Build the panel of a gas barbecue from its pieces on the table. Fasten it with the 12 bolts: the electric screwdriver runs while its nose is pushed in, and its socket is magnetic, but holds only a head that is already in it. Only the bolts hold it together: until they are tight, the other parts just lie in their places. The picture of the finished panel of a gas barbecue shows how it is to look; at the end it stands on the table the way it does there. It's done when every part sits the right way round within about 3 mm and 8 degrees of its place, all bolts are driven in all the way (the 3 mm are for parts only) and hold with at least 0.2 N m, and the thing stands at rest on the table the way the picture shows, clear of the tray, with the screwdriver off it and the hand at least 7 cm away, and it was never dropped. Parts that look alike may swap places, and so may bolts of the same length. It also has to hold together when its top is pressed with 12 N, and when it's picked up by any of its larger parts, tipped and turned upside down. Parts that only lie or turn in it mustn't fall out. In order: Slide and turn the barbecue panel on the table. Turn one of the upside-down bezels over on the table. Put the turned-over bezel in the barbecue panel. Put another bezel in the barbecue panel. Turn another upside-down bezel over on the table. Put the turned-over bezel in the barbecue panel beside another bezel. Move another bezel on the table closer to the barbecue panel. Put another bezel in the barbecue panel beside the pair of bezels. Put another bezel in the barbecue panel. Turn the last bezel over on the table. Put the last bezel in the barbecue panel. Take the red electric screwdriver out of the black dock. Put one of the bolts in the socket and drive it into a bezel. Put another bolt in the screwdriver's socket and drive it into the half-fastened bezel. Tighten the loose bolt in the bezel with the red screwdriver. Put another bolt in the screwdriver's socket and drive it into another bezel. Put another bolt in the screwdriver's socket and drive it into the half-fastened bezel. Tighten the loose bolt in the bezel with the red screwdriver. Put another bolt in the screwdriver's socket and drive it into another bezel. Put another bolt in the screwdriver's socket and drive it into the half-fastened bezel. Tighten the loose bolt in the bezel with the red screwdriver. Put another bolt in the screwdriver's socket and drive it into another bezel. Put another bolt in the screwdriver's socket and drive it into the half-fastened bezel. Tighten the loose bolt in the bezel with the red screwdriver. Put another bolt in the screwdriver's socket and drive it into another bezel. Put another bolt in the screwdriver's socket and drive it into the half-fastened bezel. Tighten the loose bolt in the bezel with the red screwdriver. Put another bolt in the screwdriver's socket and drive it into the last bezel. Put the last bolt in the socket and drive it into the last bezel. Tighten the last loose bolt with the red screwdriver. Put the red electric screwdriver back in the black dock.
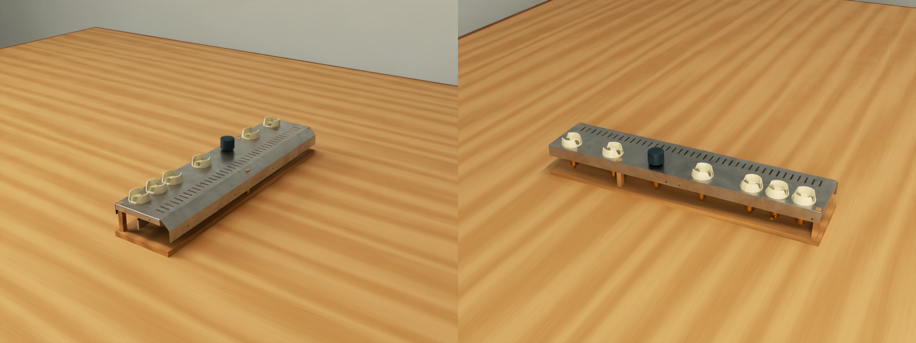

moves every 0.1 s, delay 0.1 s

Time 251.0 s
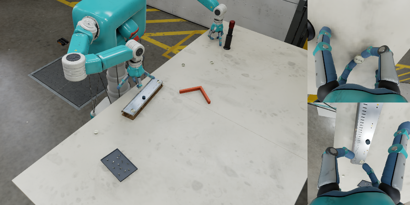C544 R482738527500600500542500409030t500478611i595500610m500522611r404500608e423678485 L611771688500600500405500468019t500517611i580500620m500484611r420500619e553693725

Lt500504499i499500500m500497499
Lt500505500i502500499m500495500r499500500
Lt500503501i507500496r492500496
Li510500494r487500492
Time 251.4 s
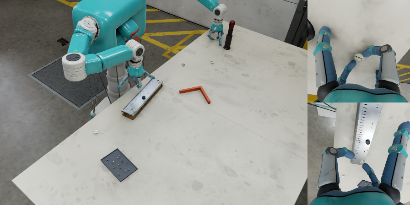C544 R482738527500600500542500409030t500478611i595500610m500522611r404500608e423678485 L611771688500600500405500468026t500521610i580500620m500481610r420500619e553693725

Lt500502500i514500489m500497500r487500492
L499499501i513500489r490500493
L499494500t500501500i511500490m500498500r493500494
L500488500i506500494r498500498
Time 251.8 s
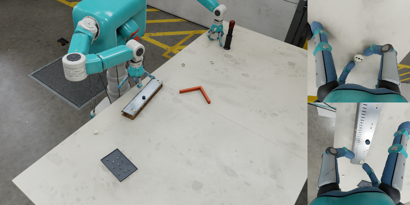C544 R482738527500600500542500409030t500478611i595500610m500522611r404500608e423678485 L611772689500600500405500468033t500523611i593500612m500477611r406500610e553694725

L500483500i500500499
L500480500i498500502r499500499
L500481500
L499486500
